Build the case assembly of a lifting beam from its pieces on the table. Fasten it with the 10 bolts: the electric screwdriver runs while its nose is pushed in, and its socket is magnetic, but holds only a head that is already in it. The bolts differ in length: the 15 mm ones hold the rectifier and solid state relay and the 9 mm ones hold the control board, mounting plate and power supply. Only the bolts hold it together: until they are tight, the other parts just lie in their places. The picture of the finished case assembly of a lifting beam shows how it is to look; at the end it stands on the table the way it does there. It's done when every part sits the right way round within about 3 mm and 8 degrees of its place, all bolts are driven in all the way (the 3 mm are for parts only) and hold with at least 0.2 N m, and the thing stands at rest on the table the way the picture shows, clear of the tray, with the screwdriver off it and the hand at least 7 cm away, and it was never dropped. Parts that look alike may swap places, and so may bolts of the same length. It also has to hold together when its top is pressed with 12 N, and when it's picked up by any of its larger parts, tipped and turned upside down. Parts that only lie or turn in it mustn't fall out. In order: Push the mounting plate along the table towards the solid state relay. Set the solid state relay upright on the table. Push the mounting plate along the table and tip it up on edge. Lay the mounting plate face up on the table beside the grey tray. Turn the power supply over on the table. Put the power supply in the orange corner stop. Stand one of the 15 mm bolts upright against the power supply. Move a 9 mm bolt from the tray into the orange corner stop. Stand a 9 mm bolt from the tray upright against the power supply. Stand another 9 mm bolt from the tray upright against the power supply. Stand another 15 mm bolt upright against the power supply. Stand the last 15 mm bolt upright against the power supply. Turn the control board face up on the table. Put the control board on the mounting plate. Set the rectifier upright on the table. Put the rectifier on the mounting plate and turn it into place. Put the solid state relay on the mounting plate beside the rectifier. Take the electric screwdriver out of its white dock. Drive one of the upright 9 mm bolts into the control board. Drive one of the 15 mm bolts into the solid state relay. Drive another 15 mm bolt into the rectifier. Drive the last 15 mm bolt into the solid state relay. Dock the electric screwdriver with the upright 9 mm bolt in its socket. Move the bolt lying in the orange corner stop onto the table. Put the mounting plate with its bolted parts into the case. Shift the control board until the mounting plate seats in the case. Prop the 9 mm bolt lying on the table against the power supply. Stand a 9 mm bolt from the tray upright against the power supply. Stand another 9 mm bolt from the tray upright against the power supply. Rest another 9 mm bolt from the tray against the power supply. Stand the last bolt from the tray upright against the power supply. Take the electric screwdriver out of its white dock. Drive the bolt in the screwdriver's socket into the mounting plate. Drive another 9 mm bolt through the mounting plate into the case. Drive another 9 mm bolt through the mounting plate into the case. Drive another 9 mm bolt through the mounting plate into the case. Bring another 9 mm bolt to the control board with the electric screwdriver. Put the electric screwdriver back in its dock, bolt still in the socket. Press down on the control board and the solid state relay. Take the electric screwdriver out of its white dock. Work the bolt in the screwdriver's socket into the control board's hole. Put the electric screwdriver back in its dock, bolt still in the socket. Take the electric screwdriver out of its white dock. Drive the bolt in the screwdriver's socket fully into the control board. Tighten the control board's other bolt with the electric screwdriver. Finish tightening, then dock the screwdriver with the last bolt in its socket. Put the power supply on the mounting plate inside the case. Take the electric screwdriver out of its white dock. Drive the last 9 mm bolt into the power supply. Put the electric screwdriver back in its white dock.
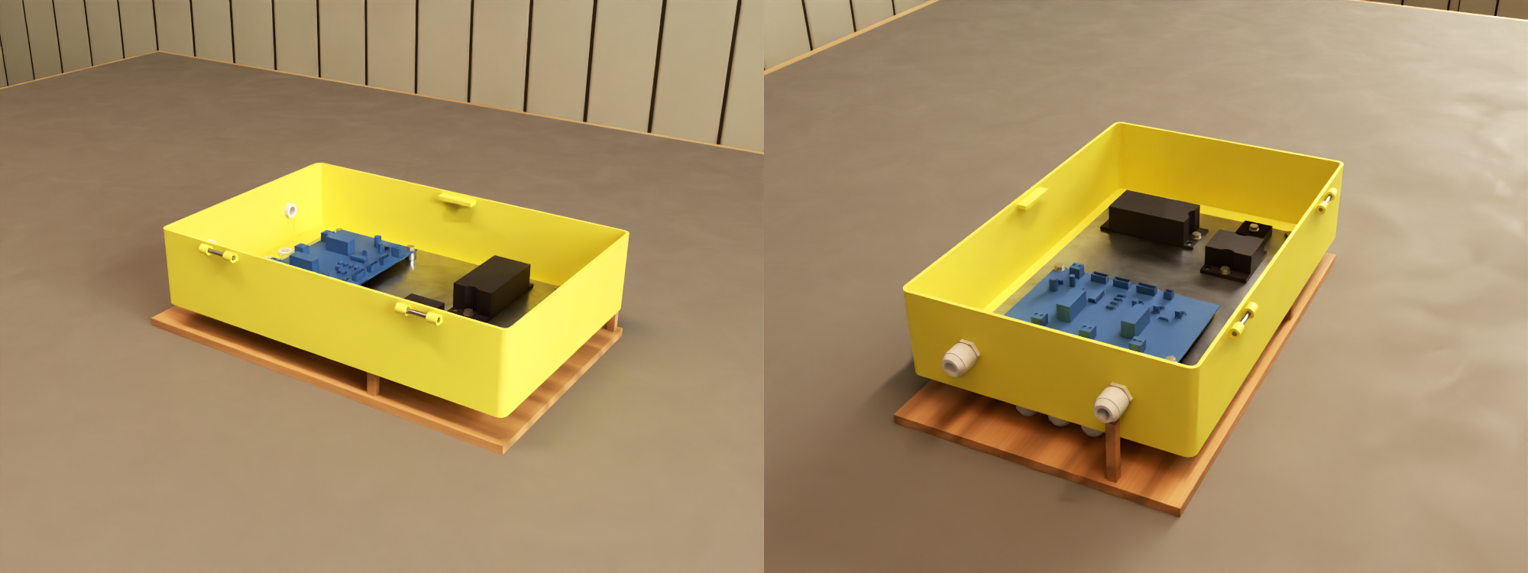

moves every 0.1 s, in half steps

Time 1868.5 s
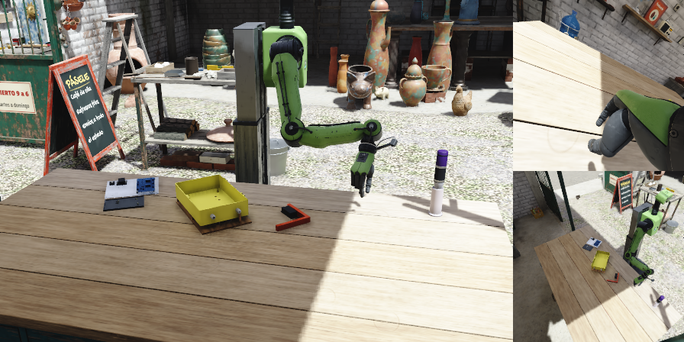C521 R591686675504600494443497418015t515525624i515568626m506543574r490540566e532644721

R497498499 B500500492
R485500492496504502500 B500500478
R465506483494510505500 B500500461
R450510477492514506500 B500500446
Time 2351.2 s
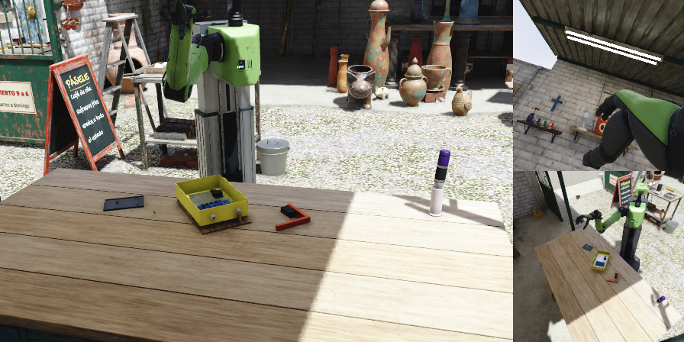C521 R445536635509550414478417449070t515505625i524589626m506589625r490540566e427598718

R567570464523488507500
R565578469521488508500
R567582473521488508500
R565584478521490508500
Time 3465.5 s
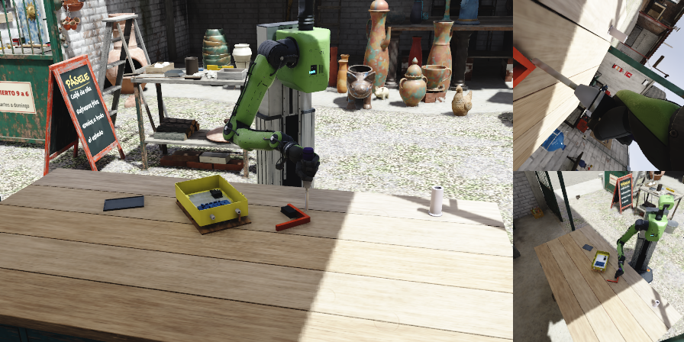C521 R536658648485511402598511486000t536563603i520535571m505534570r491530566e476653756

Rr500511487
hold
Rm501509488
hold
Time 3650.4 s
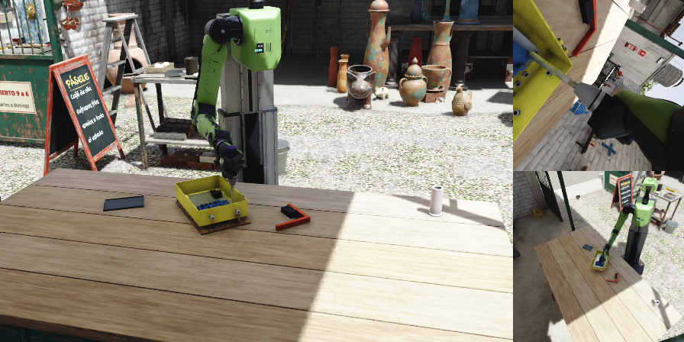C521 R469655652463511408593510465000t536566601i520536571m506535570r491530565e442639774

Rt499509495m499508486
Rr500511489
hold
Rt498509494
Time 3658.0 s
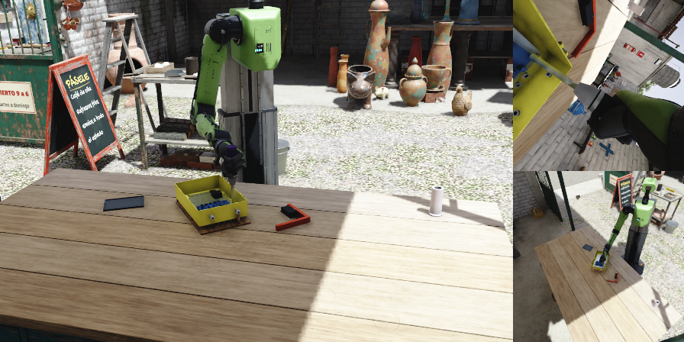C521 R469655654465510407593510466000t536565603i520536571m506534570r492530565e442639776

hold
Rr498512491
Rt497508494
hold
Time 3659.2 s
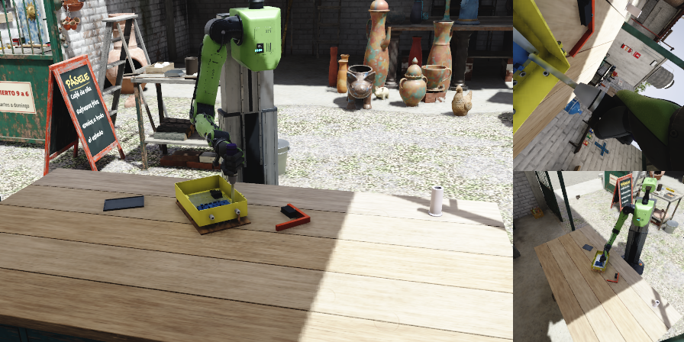C521 R470653655466506406594508467000t536566602i520536571m505535570r491531565e441639777

R500488504
R500488504
R502488504i503509482m500508487r499511490
R502492504502500499500t498507495
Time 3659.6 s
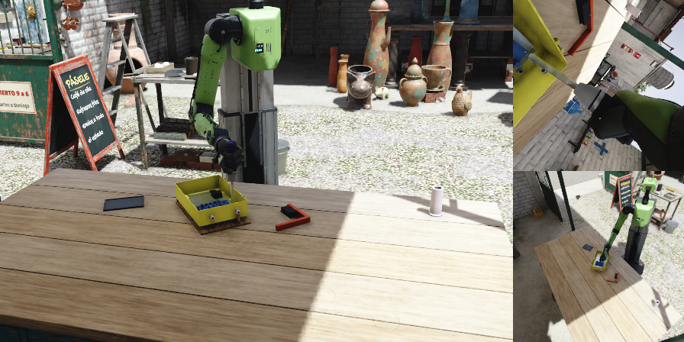C521 R469651655466506406594509467000t536566602i520536571m505535570r491531565e440639777

hold
hold
hold
Rt498507496m501509487
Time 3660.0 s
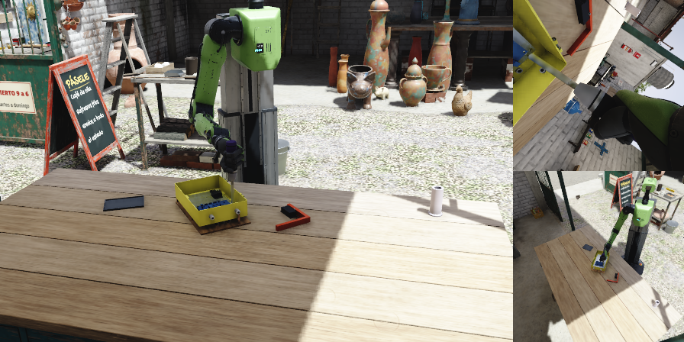C521 R469651655466506406594509467000t536566601i520536571m505534570r491530565e440639777

hold
Ri502509481
hold
hold
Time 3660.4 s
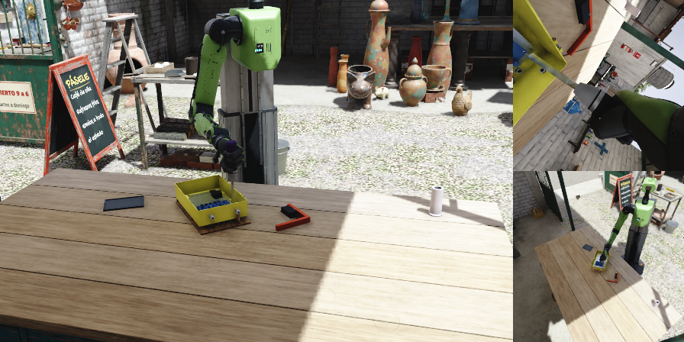C521 R469651655466506406594509467000t536565602i520536571m506535570r491530565e440639777

hold
Rr500512490
Rm500508487
hold
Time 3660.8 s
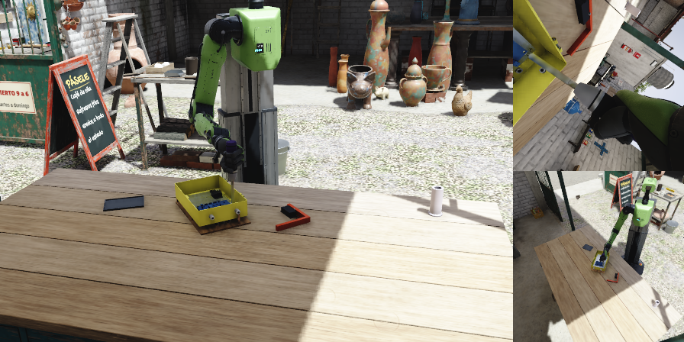C521 R469651655466506406594509467000t536565602i520536571m506534570r492530565e440639777

hold
hold
hold
Rr499511490
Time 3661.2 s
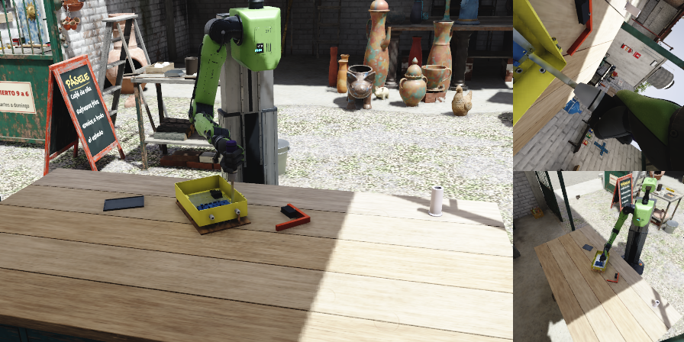C521 R469651655466506406594509467000t536565602i520536571m506534570r492530565e440639777

Ri501509482m499508487
hold
hold
Rr498511490
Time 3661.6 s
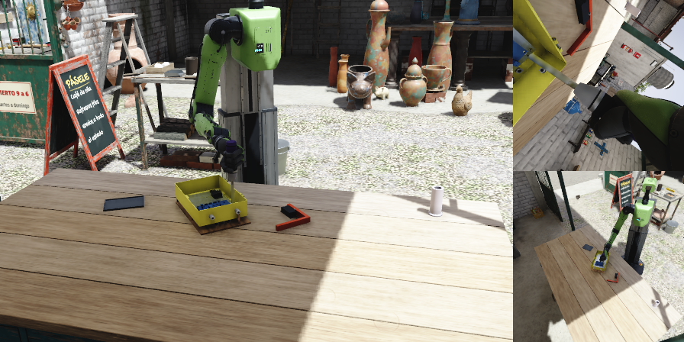C521 R469651655466506406594509467000t536565602i519536571m505534570r491530565e440639777

hold
hold
hold
hold
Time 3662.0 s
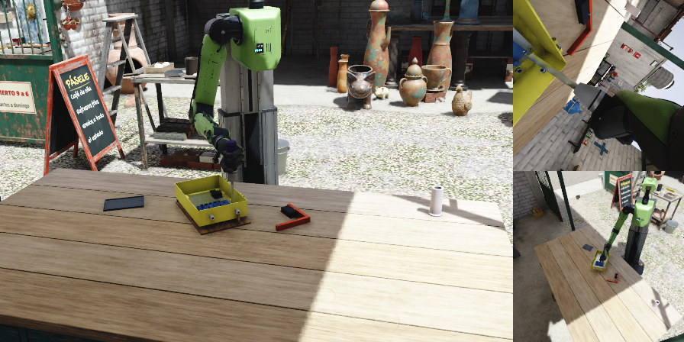C521 R469651655466506406594509467000t536565602i519536571m505534570r491530565e440639777

Rm500509487
Ri502509481r499512491
hold
Rt498508495m501508487
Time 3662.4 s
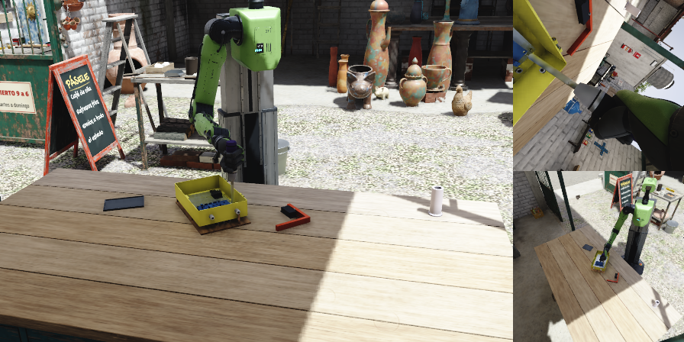C521 R469651655466506406594509467000t536565602i520536571m505535570r491531565e440639777

hold
Rr500511490
hold
hold
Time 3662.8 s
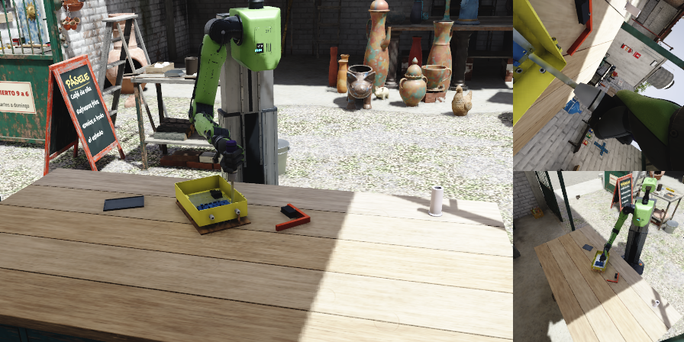C521 R469651655466506406594509467000t536565602i520536571m506534570r491530565e440639777

hold
hold
hold
hold
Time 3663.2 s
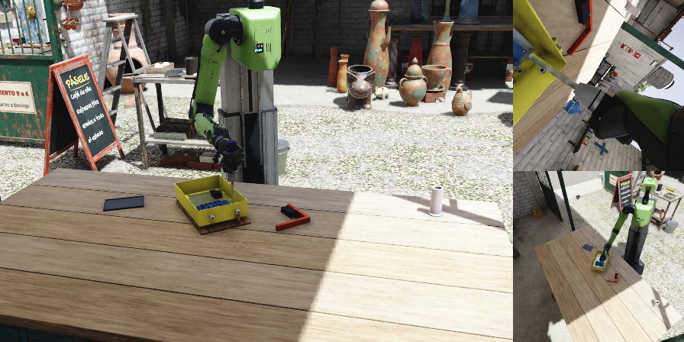C521 R469651655466506406594509467000t536565602i520536571m506534570r491530565e440639777

hold
hold
Rm500508487r499512490
hold
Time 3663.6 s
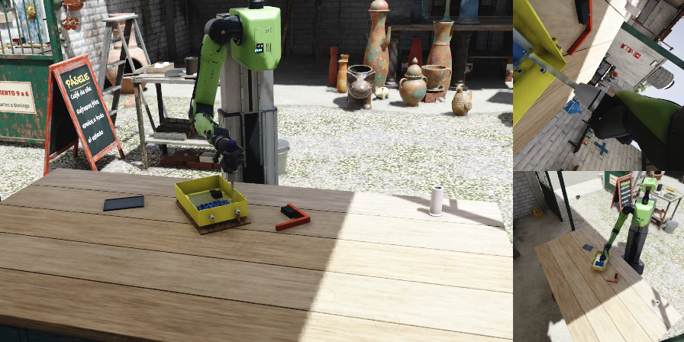C521 R469651655466506406594509467000t536565602i520536571m506534570r491530565e440639777

hold
hold
hold
hold
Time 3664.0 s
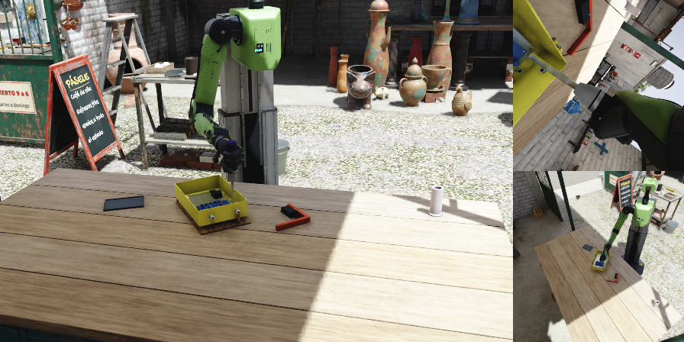C521 R469651655466506406594509467000t536565602i520536571m506534570r491530565e440639777

hold
Rr498511491
hold
Rm499508487
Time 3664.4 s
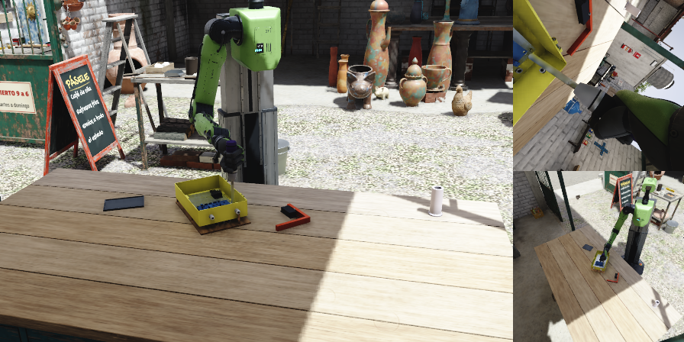C521 R469651655466506406594509467000t536565602i520536571m506534570r491530565e440639777

hold
hold
hold
hold
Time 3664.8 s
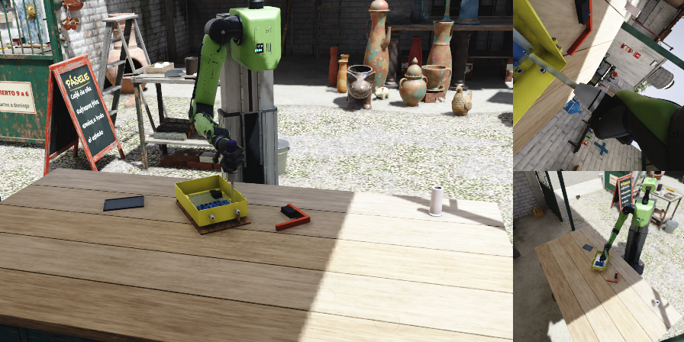C521 R469651655466506406594509467000t536565602i520536571m505534570r491530565e440639777

hold
Ri503509481m500508487
Rr500511490
hold
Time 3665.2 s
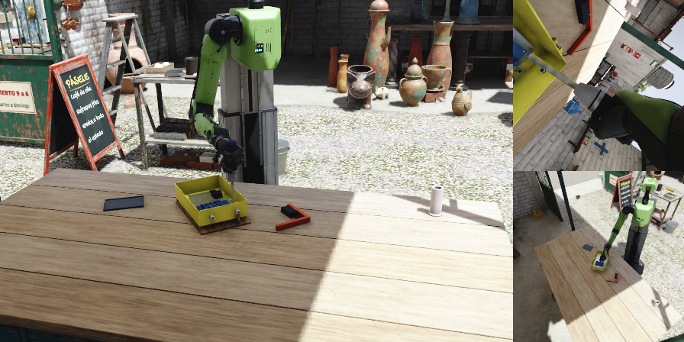C521 R469651655466506406594509467000t536565602i520536571m505534570r491530565e440639777

hold
Rm501509487
hold
hold
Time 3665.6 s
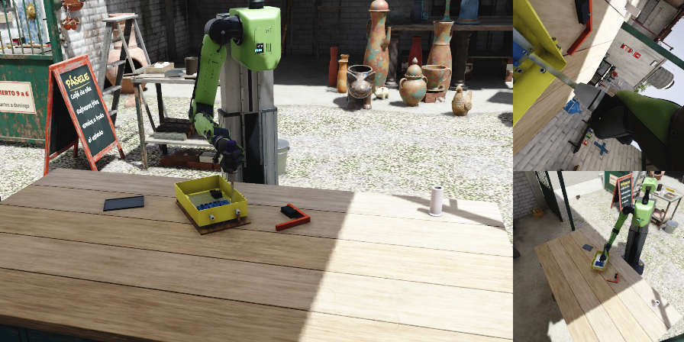C521 R469651655466506406594509467000t536565602i520536571m506534570r491530565e440639777

Ri502509482
hold
hold
Rm500508487
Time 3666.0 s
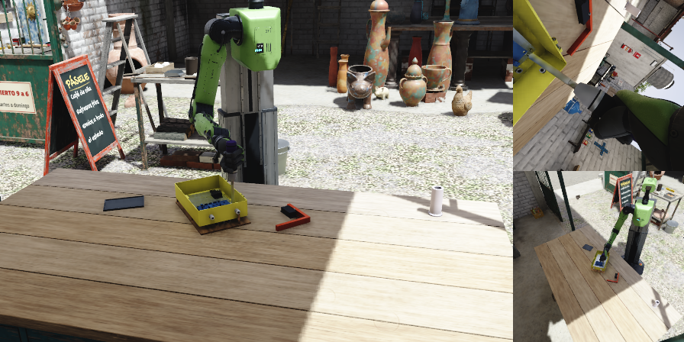C521 R469651655466506406594509467000t536565602i520536571m506535570r491530565e440639777

hold
Rr499512491
hold
hold
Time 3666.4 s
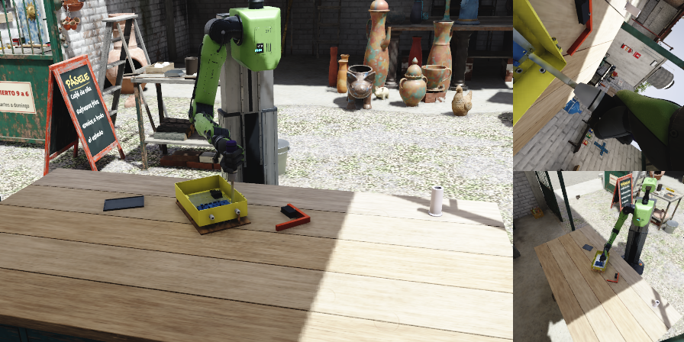C521 R469651655466506406594509467000t536565602i520536571m506534570r491531565e440639777

Ri501509481m499508487r498511490
hold
hold
hold
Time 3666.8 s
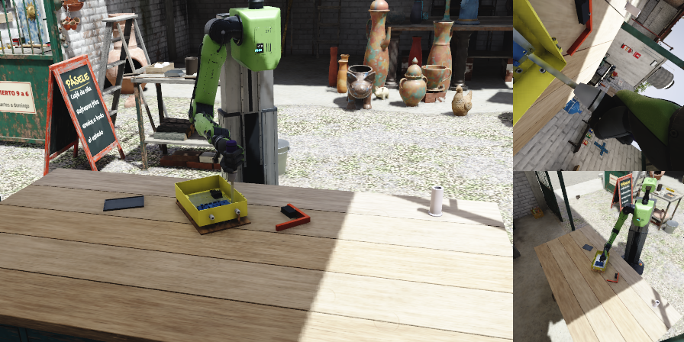C521 R469651655466506406594509467000t536565602i519536571m505534570r491530565e440639777

hold
hold
hold
Rm500508487r499512490
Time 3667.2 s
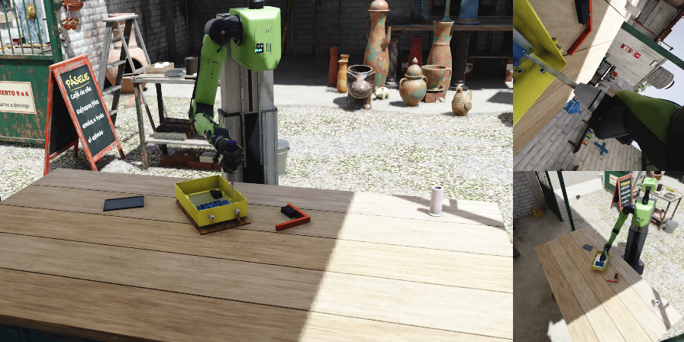C521 R469651655466506406594509467000t536565602i519536571m505534570r491530565e440639777

hold
hold
Ri502509481m501508487r500512490
hold
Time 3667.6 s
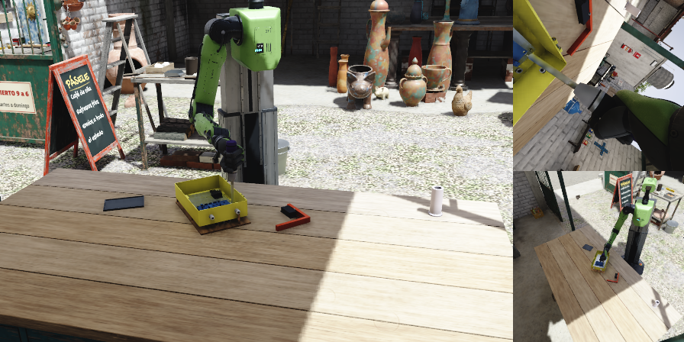C521 R469651655466506406594509467000t536565602i519536571m505534570r491530565e440639777

hold
hold
hold
hold
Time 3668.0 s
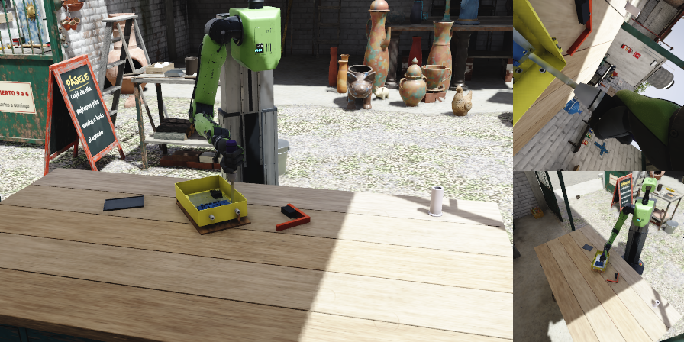C521 R469651655466506406594509467000t536565602i520536571m506534570r491530565e440639777

hold
hold
hold
Rr498511490
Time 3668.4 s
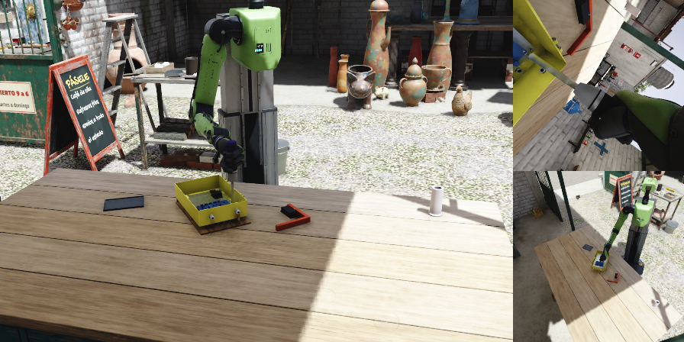C521 R469651655466506406594509467000t536565602i520536571m506534570r491530565e440639777

hold
Rm500508487
hold
hold
